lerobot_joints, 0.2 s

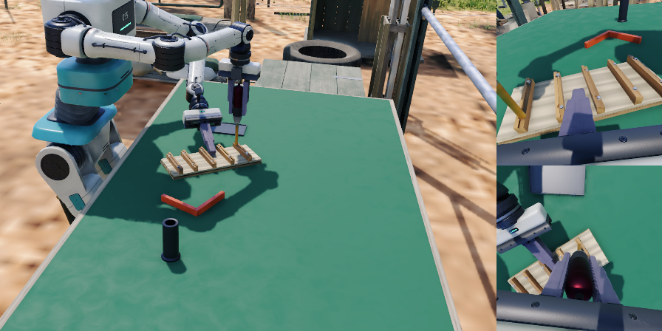R joints 88 8 -87 69 -93 91 -22, 521 -8 917, 1 1 -100, 99 -11 1, 33. L joints 63 32 -110 102 -27 -16 -88, 450 -72 791, 41 -79 -45, -89 -45 0, 0. Torso joints 353. Base. Camera 729 -1654 1598, -9 88 -47, 99 13 6
{"right_j1.pos": 87.7, "right_j2.pos": 7.8, "right_j3.pos": -86.8, "right_j4.pos": 69.2, "right_j5.pos": -93.2, "right_j6.pos": 91.5, "right_j7.pos": -22.4, "right_grip.pos": 26, "left_j1.pos": 63.2, "left_j2.pos": 32.5, "left_j3.pos": -109.9, "left_j4.pos": 101.9, "left_j5.pos": -26.6, "left_j6.pos": -16.5, "left_j7.pos": -87.9, "left_grip.pos": 0, "t1.pos": 353.2, "forward.pos": 0.0, "left.pos": 0.0, "turn_left.pos": 0.0}

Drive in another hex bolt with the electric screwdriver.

{"right_j1.pos": 87.3, "right_j2.pos": 7.8, "right_j3.pos": -87.0, "right_j4.pos": 69.0, "right_j5.pos": -93.4, "right_j6.pos": 91.1, "right_j7.pos": -22.5, "right_grip.pos": 0, "left_j1.pos": 63.8, "left_j2.pos": 31.8, "left_j3.pos": -111.4, "left_j4.pos": 101.1, "left_j5.pos": -25.3, "left_j6.pos": -16.5, "left_j7.pos": -87.9, "left_grip.pos": 0, "t1.pos": 352.4, "forward.pos": 0.0, "left.pos": 0.0, "turn_left.pos": 0.0}
